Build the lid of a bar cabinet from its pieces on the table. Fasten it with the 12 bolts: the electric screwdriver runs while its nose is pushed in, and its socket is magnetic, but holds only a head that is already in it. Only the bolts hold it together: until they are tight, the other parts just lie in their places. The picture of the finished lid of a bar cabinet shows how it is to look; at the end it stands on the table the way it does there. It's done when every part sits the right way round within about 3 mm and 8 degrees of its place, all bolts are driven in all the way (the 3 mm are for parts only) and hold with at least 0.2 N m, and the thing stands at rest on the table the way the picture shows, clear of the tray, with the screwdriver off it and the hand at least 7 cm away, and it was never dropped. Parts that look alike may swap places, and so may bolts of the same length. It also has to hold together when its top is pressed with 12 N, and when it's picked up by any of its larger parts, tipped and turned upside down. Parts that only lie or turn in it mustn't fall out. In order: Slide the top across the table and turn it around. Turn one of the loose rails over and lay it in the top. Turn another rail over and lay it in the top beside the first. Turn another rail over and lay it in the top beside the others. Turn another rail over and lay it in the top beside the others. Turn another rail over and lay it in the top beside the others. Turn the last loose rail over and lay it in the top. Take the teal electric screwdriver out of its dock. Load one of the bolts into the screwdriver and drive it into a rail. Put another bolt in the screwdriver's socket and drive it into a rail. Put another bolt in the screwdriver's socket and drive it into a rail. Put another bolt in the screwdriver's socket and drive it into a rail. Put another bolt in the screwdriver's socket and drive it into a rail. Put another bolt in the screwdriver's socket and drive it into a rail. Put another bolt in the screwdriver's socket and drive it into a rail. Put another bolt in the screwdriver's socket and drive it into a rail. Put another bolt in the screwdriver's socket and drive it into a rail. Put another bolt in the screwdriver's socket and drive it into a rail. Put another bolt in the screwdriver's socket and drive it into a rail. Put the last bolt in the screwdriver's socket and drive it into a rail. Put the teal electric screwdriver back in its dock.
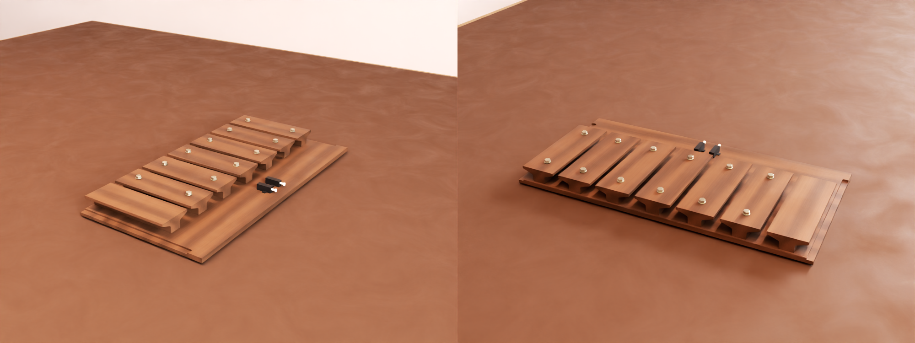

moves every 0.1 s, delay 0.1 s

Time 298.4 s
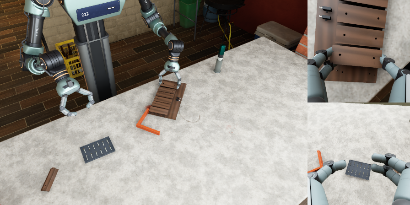C545 R427676412548571448426500433047t500467630i512532631m488532631e349670492 L522734523486594468403493524085t500551646i512443646m488455646e495671613

L496507504496499502500
hold
L496507504499499503500
hold
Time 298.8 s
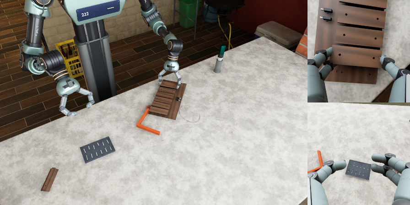C545 R427676412548571448426500433047t500467630i512532631m488532631e349670492 L522734524487592463403496524086t500551646i512443646m488454646e495670615

hold
Li500519501m500509501
Lt500488500m500506501
Lt500487500m500504501
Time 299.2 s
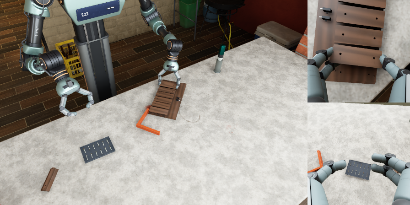C545 R427676412548571448426500433047t500467630i512532631m488532631e349670492 L521734524487592463403495523083t500552646i512444646m488458646e495670616

Lm500504501
hold
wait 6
L498507503501499503500m500503501
L498508503500497503500
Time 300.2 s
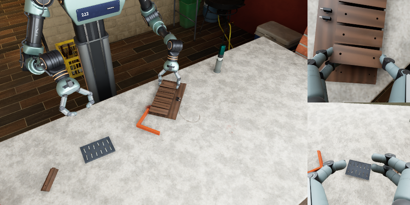C545 R427676412548571448426500433047t500467630i512532631m488532631e349670492 L522734524487592463403495523083t500552646i512444646m488459645e495670616

L498508503
hold
L498508503501499504500
hold
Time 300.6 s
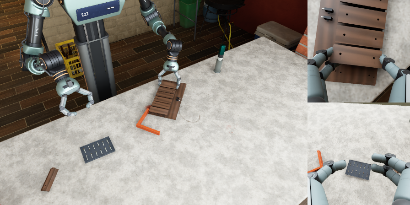C545 R427676412548571448426500433047t500467630i512532631m488532631e349670492 L522735523488591462402496521083t500552646i512444646m488459645e495670616

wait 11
L499508504
L499509504502499503500
hold
hold
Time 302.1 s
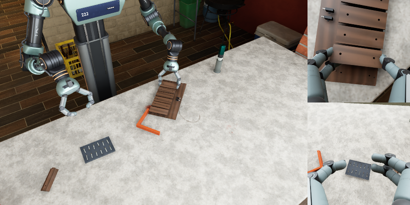C545 R427676412548571448426500433047t500467630i512532631m488532631e349670492 L522735523488592462402496520083t500552646i512444646m488459645e494670616

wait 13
L498509505502500504500
L498510505502500505500
L498510505502499505500
hold
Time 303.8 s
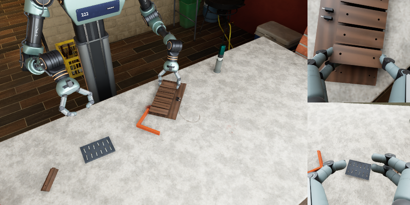C545 R427676412548571448426500433047t500467630i512532631m488532631e349670492 L522735523488592462402495521083t500552646i512444646m488459645e495670616

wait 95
L499507505
L499503506
L501496506
L504488507502499503500m500503501
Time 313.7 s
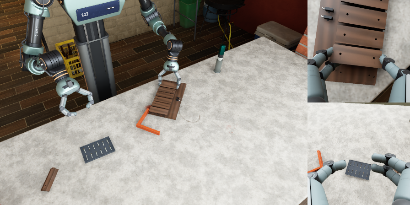C545 R427676411548571448426500433047t500467630i512532631m488532631e349671492 L522734524487592463402494520083t500552646i512444646m488459646e496669617

L513484509502500502500
L522485513503500500500m500501500
L528490518504500499500
L529496520504500498500
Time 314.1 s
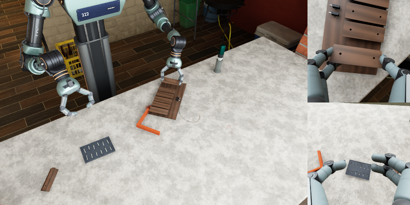C545 R427676412548571448426500433047t500467630i512532631m488532631e349670492 L527729528486593466402492520082t500552646i512444646m488461646e504665620

L531500521505501498500i500519501
L531502521505501497500
L531502521505500497500
L529503522505500497500
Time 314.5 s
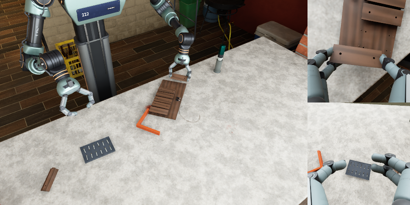C545 R427676412547571448426500433047t500467630i512532631m488532631e349670492 L541729537489596473402494520082t500552646i512444646m488461646e517655623

L529505522505500497500
L525510520504500498500
L517514515503501498500
L509516510
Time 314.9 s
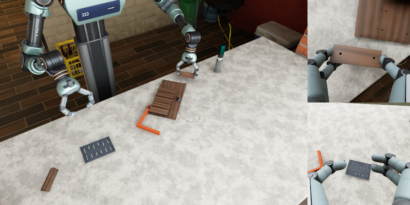C545 R427676412547571448426500433047t500467630i512532631m488532631e349670492 L552732545491597479402496520082t500552646i512444646m488461646e520651623

L503514505
L501509502
L499504500
hold
